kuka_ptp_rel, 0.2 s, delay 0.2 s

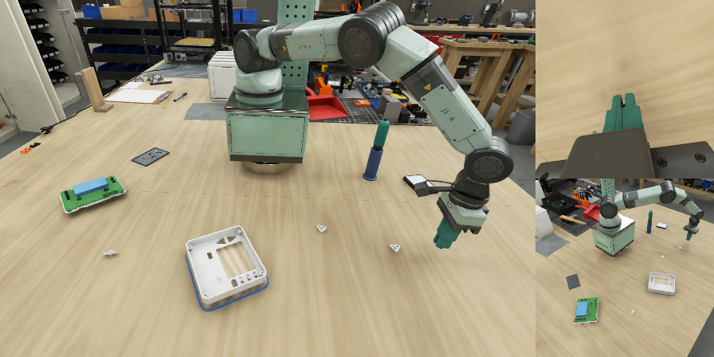R joints -40 72 16 61 -20 49 -26, 419 430 53, 0 0 -100, 100 -9 0, 4. Camera 887 24 534, -82 -2 -57, -4 100 2

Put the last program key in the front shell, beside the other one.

PTP_REL {A1 2.78, A2 -1.60, A3 -2.58, A4 2.14, A5 3.31, A6 -0.98, A7 8.18}
GRIP(3.4)
